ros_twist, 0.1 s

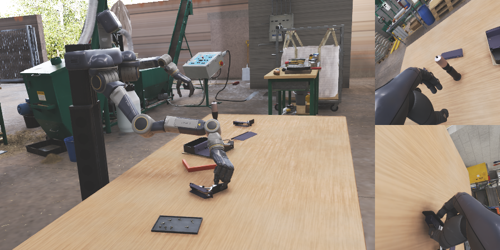R 600 -513 20, -32 -30 -90, 69 -72 0, 5, tips 16 32 124, 16 60 125, 7 44 67, -10 40 59, -21 40 54. L 382 322 252, 0 0 -100, -100 1 0, 40, tips 15 -19 124, 24 -74 125, 7 -74 125, -10 -40 66, -21 -39 59. Base. Camera 656 -1811 580, -12 96 -23, 99 11 -6

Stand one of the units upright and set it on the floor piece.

right_twist: {linear: {x: 0.000, y: 0.000, z: 0.000}, angular: {x: 0.00, y: 0.00, z: 0.00}}
right_gripper: {position: 0.000}
right_thumb: {thumb_x: 0.000, thumb_y: 0.000, thumb_z: 0.000}
right_index: {index_x: 0.000, index_y: 0.000, index_z: 0.000}
right_middle: {middle_x: 0.000, middle_y: 0.000, middle_z: -0.009}
right_ring: {ring_x: 0.000, ring_y: 0.000, ring_z: 0.000}
right_little: {little_x: -0.001, little_y: 0.012, little_z: -0.007}
left_twist: {linear: {x: 0.000, y: 0.000, z: 0.000}, angular: {x: 0.00, y: 0.00, z: 0.00}}
left_gripper: {position: 0.040}
left_thumb: {thumb_x: 0.000, thumb_y: 0.000, thumb_z: 0.000}
left_index: {index_x: 0.000, index_y: 0.000, index_z: 0.000}
left_middle: {middle_x: 0.000, middle_y: 0.000, middle_z: 0.000}
left_ring: {ring_x: 0.000, ring_y: 0.000, ring_z: 0.000}
left_little: {little_x: 0.000, little_y: 0.000, little_z: 0.000}
cmd_vel: {linear: {x: 0.000, y: 0.000}, angular: {z: 0.00}}
